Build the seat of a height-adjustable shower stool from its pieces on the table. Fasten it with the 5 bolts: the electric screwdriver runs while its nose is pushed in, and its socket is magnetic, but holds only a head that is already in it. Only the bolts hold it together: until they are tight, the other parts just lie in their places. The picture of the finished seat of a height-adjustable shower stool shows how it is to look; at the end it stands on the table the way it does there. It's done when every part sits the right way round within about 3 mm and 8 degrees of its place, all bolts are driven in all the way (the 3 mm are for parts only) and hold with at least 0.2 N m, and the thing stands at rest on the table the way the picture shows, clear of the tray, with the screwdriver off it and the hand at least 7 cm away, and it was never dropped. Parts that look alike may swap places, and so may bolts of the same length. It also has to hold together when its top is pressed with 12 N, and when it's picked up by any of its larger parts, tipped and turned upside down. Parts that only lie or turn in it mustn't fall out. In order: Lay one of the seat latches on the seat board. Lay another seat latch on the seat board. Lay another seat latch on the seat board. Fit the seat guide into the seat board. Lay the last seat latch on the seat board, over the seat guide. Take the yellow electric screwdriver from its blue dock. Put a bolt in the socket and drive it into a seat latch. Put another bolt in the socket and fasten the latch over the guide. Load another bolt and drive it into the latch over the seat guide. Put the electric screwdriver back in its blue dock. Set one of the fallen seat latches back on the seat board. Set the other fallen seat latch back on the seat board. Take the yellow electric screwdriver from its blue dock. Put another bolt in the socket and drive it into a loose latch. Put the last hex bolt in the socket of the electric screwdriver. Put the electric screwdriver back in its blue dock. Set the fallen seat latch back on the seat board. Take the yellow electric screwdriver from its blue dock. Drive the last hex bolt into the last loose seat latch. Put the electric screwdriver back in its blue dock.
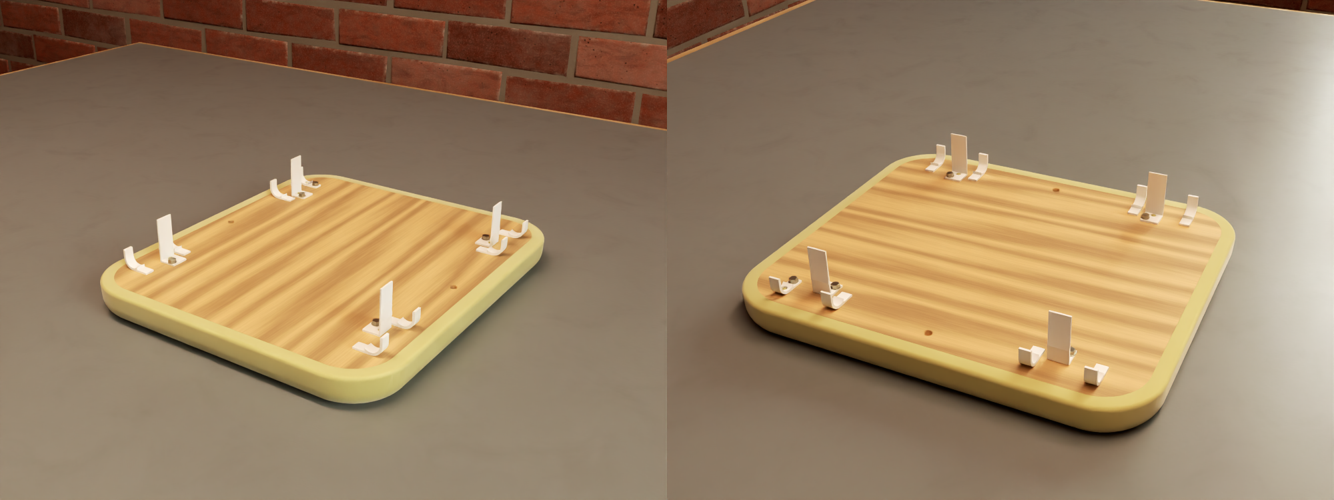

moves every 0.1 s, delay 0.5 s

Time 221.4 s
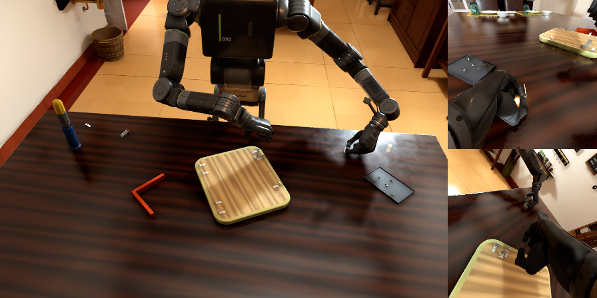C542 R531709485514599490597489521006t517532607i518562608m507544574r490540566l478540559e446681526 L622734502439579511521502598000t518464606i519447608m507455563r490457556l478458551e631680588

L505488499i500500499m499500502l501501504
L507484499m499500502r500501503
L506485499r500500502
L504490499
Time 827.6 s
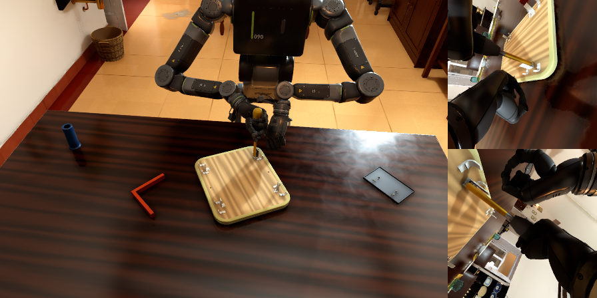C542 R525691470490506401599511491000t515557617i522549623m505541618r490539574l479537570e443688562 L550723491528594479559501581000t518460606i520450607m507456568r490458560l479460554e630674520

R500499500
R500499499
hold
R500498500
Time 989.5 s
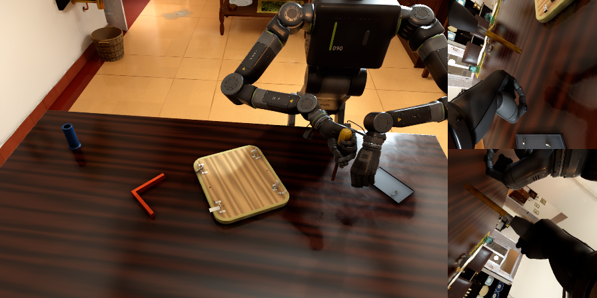C542 R583678427478509403598505479000t514558617i521548623m505540618r490539573l478537570e512678526 L617721444521596482567499574000t518459606i519450607m506456566r490458559l479459554e699663487

R487491506505517493500 L525502496509516506500t500503500r500500502l500500502
R487490505505517493500 L525504496509516506500t500502500
R486490505506517493500 L524505497509516506500i500499500l500500502
R486490505506518492500 L523507497510516506500
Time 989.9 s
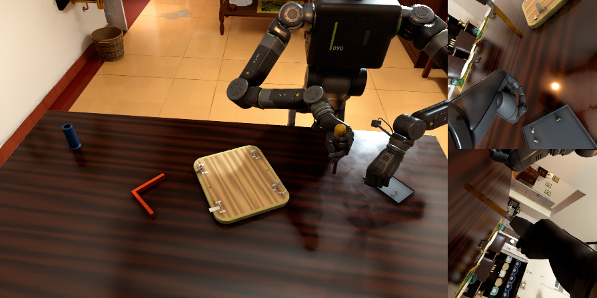C542 R577675429456520412589498455000t514558617i521548623m505540618r490539573l478537570e517683526 L628719443511599492583496556000t518459606i519447607m507457569r490460562l479460556e713655490

R485491505506518492500 L522510497510516506500t500501500i500499500l500501501
R485491505506517493500 L521512497509516505500
R486491505505516494500 L520513498508515505500
R490493504504512495500 L516510498506511504500
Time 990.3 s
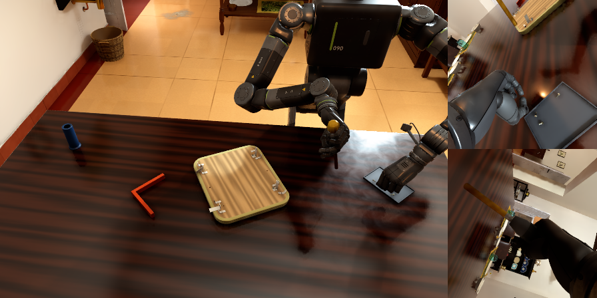C542 R570673432439532427575493434000t514558617i521548623m505540618r490539573l478537570e525686523 L638720441502600504594497535000t518463606i518443608m507457574r490460566l479460558e718653493

R494495503503508496500 L510508499504507502500
L505503500502504501500
R499497502500502499500t502505498
hold
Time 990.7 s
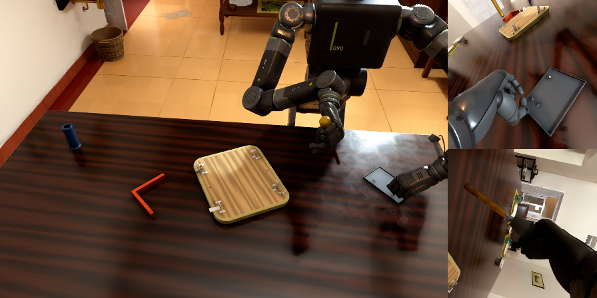C542 R564670434427544448555492417000t514558617i521548623m505540618r490539573l478537570e532686518 L648725439496598519599502513000t518464606i518442608m507457574r490460567l479461560e714658492

hold
hold
hold
hold
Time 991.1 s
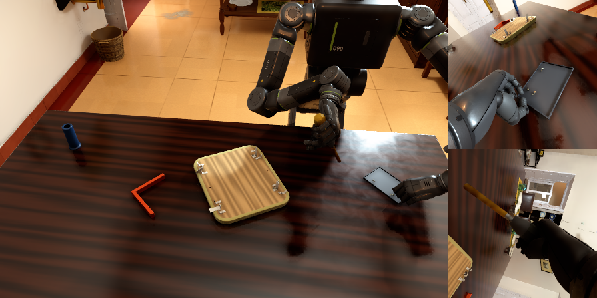C542 R561668436424550459543493410000t514558617i521548623m505540618r490539573l478537570e535685515 L653729438494596526600506501000t517464606i518442608m507457574r490460567l479461560e708661490

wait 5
R499499502500500499500
hold
hold
R500498501
hold
hold
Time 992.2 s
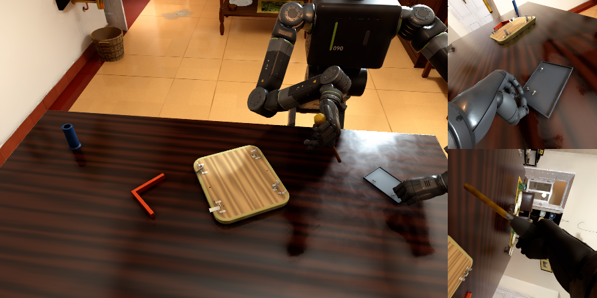C542 R561668436423550459543493410000t514558617i521548623m505540618r490539573l478537570e536685515 L653729438494596526600506501000t517464606i518442608m507457574r490460567l479461560e708661490

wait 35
Ri499491496
hold
L499499503499498500500
Rt501505498i498492497 L498500507499493500500
L497501511500487500500e522498512
L496501515500484500500
Ri496492496 L496503515500484500500
L497506511500488500500
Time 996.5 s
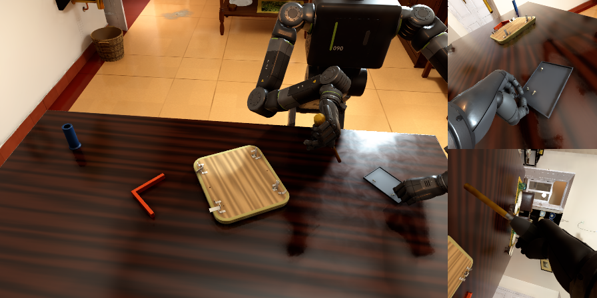C542 R561668436423550459543493410000t515558617i523547623m505540618r490539573l478537570e536685515 L653729438494596526600506501000t517464606i518442608m507457574r490460567l479461560e708661490

L498508506499492500500
Ri498491496 L499510503
L500508501
L499504501
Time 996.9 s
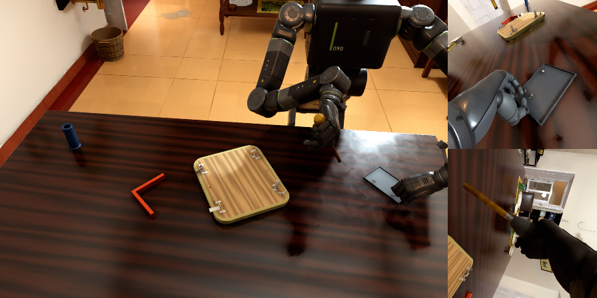C542 R561669436423550459543493410000t515558617i524548624m505541619r490539573l478537570e536685515 L652729442490597524598506517000t517464606i518442608m507457574r490460567l479461560e716661495

hold
hold
hold
hold
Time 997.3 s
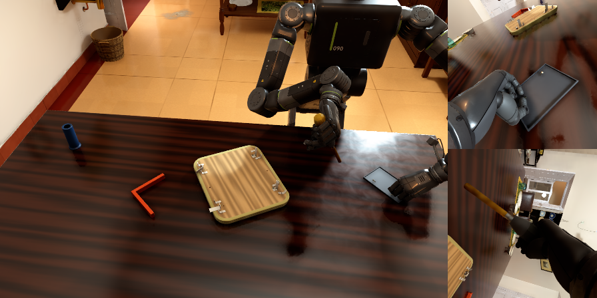C542 R561668436423550459543493410000t515558617i523548623m505541618r490539573l478537570e536685515 L651733445487597522596506529000t518464606i518442608m507457574r490460567l479461560e720662498

hold
Lt500501501
L500500501
hold
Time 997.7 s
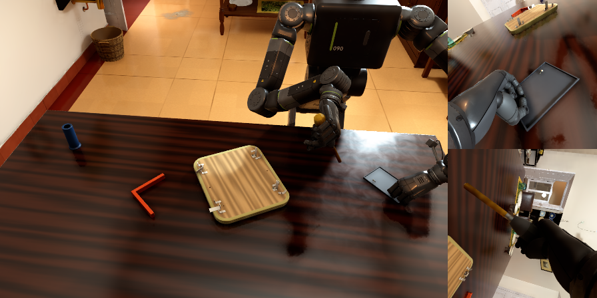C542 R561668436423550459543493410000t515558617i523548623m505541618r490539573l478537570e536685515 L651734445487597522596506529000t517464606i518442608m507457574r490460567l479461560e720663498

L500501501
hold
Rt501506497
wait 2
Lt499502502
hold
Le496516507
Lt499501501i500502500
Lt499496500i500505500
L499502501t500496500
Li501505500
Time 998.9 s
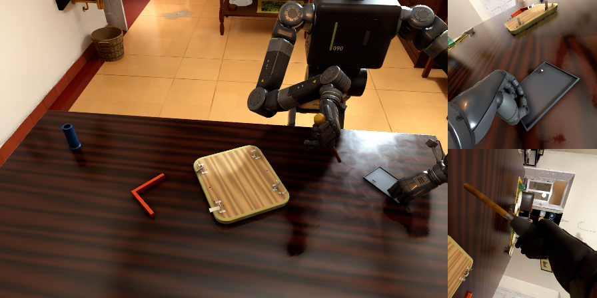C542 R561668436423550459543493410000t515558617i523548623m505541618r490539573l478537570e536685515 L651735445487597522596506529000t518464606i518442608m507457574r490460567l479461560e719663498

hold
Lt499503501i500501500
Rt502505498 Lt500500499i500502498m500500499r500500499l500500499
Li500502498m500500497r500500497l501500497
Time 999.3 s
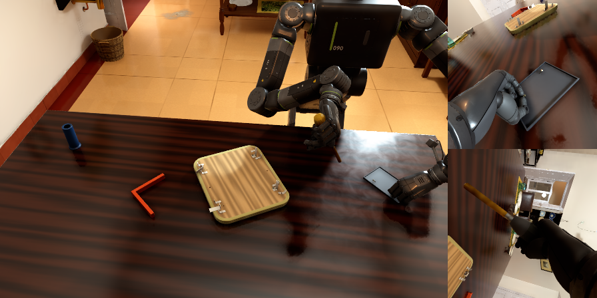C542 R561668436423550459543493410000t515558617i523548623m505541618r490539573l478537570e536685515 L651735445487597522596506529000t518462606i519445608m507457574r490460567l479461560e719666500

Lt500498500i500503499
Rt502506497 Lm500500497r500500497l501500497
Lm500500497r500500497
Lm500500497r500500497l500499498
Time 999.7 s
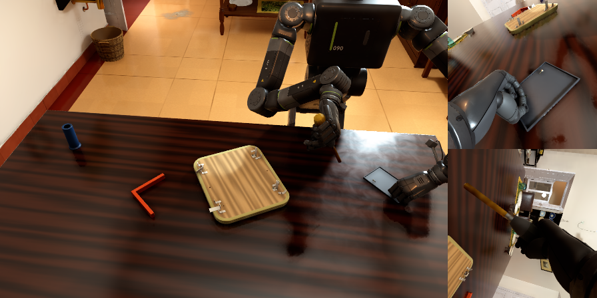C542 R561668436423550459543493410000t515558617i523548623m505541618r490539573l478537570e536685515 L651735445487597522596506529000t518461606i519447608m507457574r490460567l479461560e719666500

Li501503498m500500497
Lm500499498r499499498l500499499
Ll500499499
hold
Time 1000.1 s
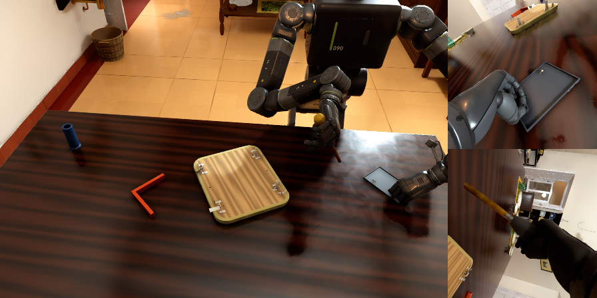C542 R561668436423550459543493410000t515558617i523548623m505541619r490539573l478537570e536685515 L651735445487597522596506529000t518461605i519448608m507457570r491460563l479461556e718667500

Lr500499499
hold
Ri497491495
L501498502t500497499m500500499r500499499
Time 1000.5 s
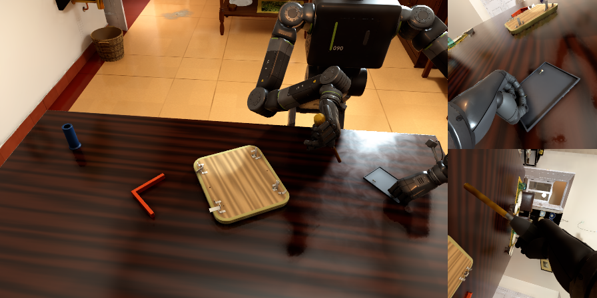C542 R561668436423550459543493410000t515558617i523548623m505541619r490539573l478537570e536685515 L651735445487597522596506529000t518461605i519448608m507456567r490460560l479460554e718667500

Ri497491496 L501494502i500504498l500500499
Ri497492497 L500491501m500500499r500499499
L499489500m500500499
Ri497491496 L500492500t501496498r500500499
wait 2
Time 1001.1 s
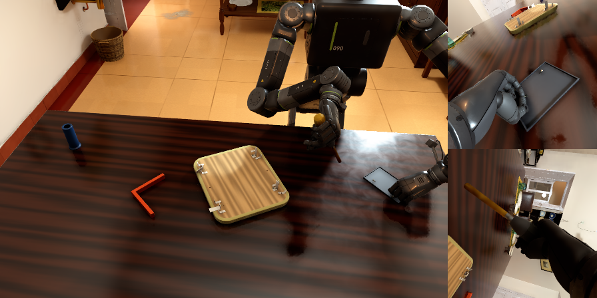C542 R561669436423550459543493410000t515558617i523547622m505541619r490539573l478537570e536685515 L651735445488597522596506529000t518461606i520448608m507456566r490458559l479459553e719666500

L499498501
Rt502505498
hold
L500499501
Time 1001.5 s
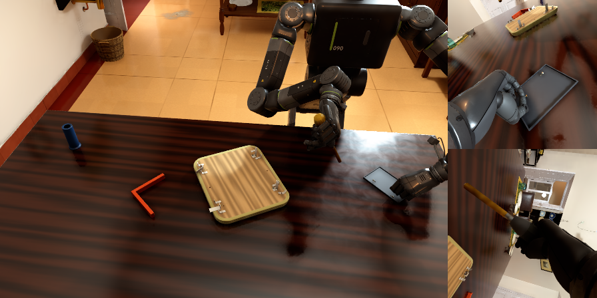C542 R561668436423550459543493410000t515558617i524548623m505541619r490539573l478537570e536685515 L651732445487597522596506529000t518461606i519448608m507456565r490458558l478459553e720665500

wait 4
Rt502506497
hold
hold
L498498501501499500500
L491497501503496502500
L483496502505492504500
Rt503505497 L477496502507489505500
L474495502509486506500
Rt503506497 L474494502510485507500
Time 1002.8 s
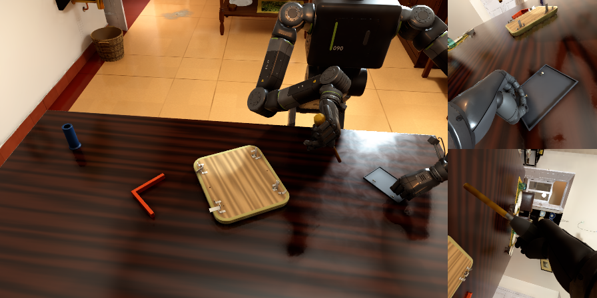C542 R561668436423550459543493410000t516558617i524547623m505541619r490539573l478537570e536685515 L651731445487597522596506529000t518461606i519448608m507456565r490458558l478459553e720665500

L474493503510486508500
L475492503510486508500
L476491502511486508500e497502499
L478490501511487508500
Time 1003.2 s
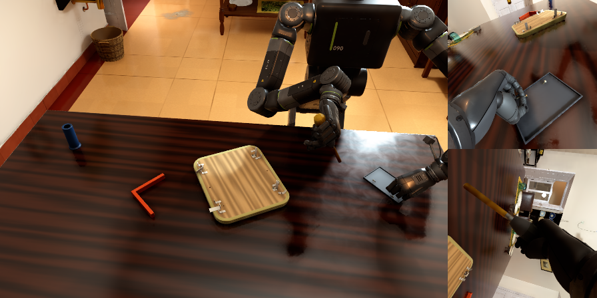C542 R561668436423550459543493410000t516558617i524547623m505541619r490539573l478537570e536685515 L645730445480594527592508539000t518461606i519448608m507456565r490458558l478459553e718667500

L480490500510487508500
L481490500510487508500
Ri496491495 L481490501511487508500
L482489500512487509500
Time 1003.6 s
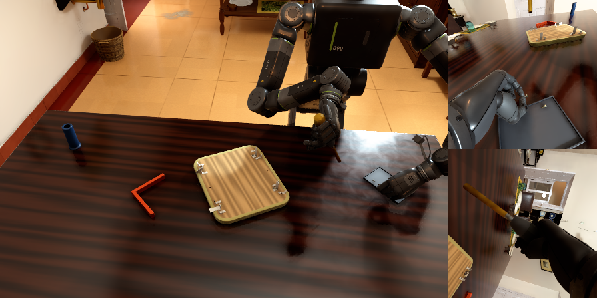C542 R561668436423550459543493410000t516558617i524547623m505541619r490539573l478537570e536685515 L634728447464586535580510559000t518461606i519448608m507456565r490458558l478459553e716669501

L484489499512487509500
Ri497492496 L486488498511488509500
L487488499511488509500
L488488498511488510500
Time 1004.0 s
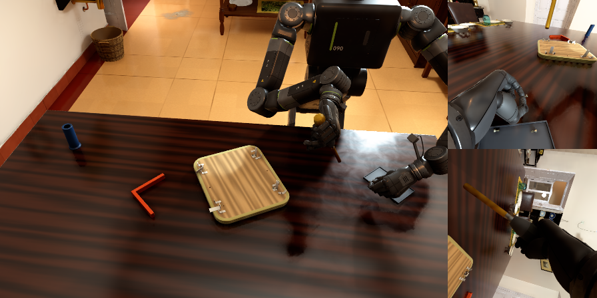C542 R561668436423550459543493410000t516558617i524547623m505541619r490539573l478537570e536685515 L625724447447575539566508574000t518461606i519448608m507456565r490458558l478459553e715671501

R502499501 L489488498511489510500
R512503499 L491489498512489510500
R524508497 L492489497512489510500
R532513495 L493489496512490510500
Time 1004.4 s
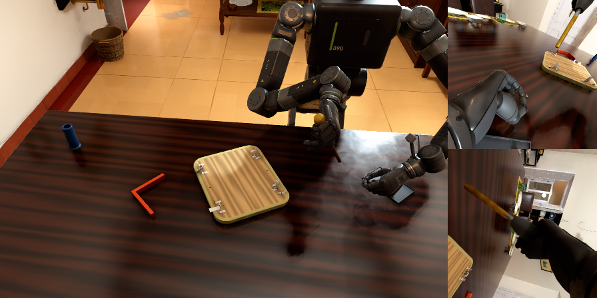C542 R561668436423550459543493410000t515558617i523547622m505541619r490539573l478537570e536685515 L617719446431560540551501586000t518461606i519448608m507456565r490458558l478459553e714673501

R534516495 L494488496511490509500
R525517498 L496491498508492507500
R514515501 L498493499505495505500
R505508502 L498496500503498502500
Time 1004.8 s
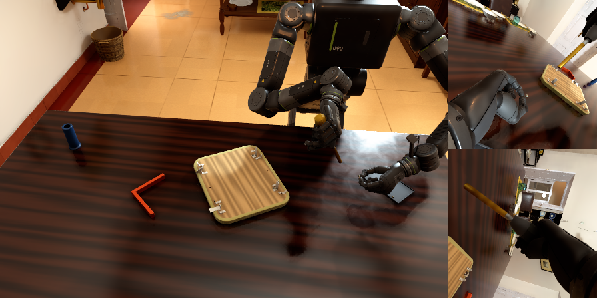C542 R562669435424550459543493410000t515558617i523547622m505541619r490539573l478537570e537685514 L612714445417543536536492593000t518461606i519448608m507456565r490458558l478459553e714675503

L498497500501499501500
R499498501
hold
hold
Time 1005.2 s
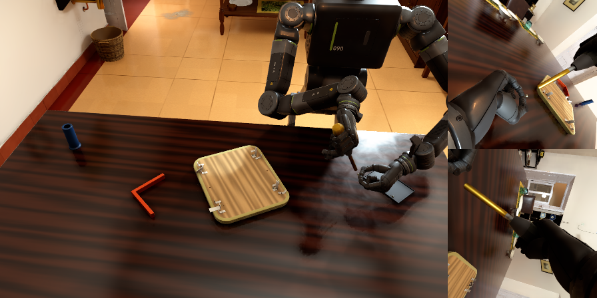C542 R575676433423550460543493410000t515558617i523547622m505541619r490539573l478537570e546687513 L610710443408526529525481595000t518461606i519448608m507456565r490458558l478459553e714676504

hold
hold
hold
Ri497492497
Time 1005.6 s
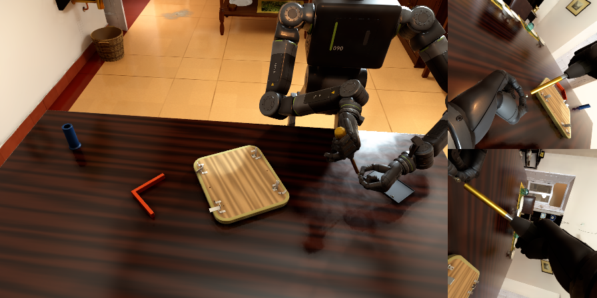C542 R577679433423550459543493410000t515558617i523547622m505541619r490539573l478537570e547688514 L609709443407523528523479595000t518461606i519448608m507456565r490458558l478459553e714677504

hold
Ri497491496
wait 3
Li500503499
hold
Rt504507497 Lt500495497
hold
Li501504498
Lt500498499i501504497
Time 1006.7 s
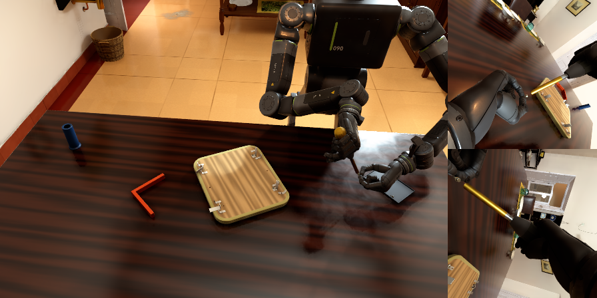C542 R577679433424550459543493410000t516558617i524547623m505541619r490539573l478537570e547688514 L609709443407523528523479595000t518461606i519448608m507456565r490458558l478459553e714677504

hold
hold
hold
hold
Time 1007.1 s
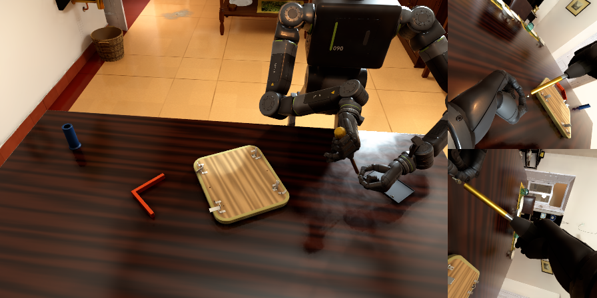C542 R577679433424550459543493410000t516558617i524547623m505541619r490539573l478537570e547688514 L609709443407523528523479595000t518460605i519448608m507456565r490458558l478459553e714677504

hold
hold
hold
hold
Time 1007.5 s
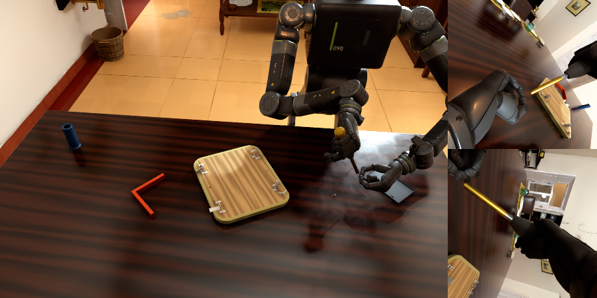C542 R577679433424550459543493410000t516558617i524547623m505541619r490539573l478537570e547688514 L609709443407523528523479595000t518460605i519449608m507456565r490458558l478459553e714677504

hold
hold
hold
hold
hold
hold
hold
hold
hold
hold
hold
hold
hold
hold
hold
hold
hold
Rt505507496
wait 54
Rt506507496
hold
hold
hold
hold
hold
hold
hold
hold
hold
Ri496490495
hold
hold
hold
hold
hold
hold
hold
hold
hold
hold
hold
hold
Ri497491496
hold
hold
hold
hold
Rt506507497
hold
hold
hold
hold
hold
hold
hold
hold
hold
hold
hold
hold
hold
hold
hold
hold
hold
hold
hold
hold
hold
hold
hold
hold
hold
hold
hold
hold
hold
hold
hold
hold
hold
hold
hold
hold
hold
hold
hold
Lt501497499
R491496503 L502500506499503498500t501493497i501508495
R479492505 L506501512498507495500t501489494i502511492
R466489506 L508502518497510492500t501488494i501511492m500499499r500499499l500499499e511484495
R458487507 L509504522496512489500t502486492i500512491
R454486507 L508507523496513488500t502489494i501511493m499500500r499500500l501500500
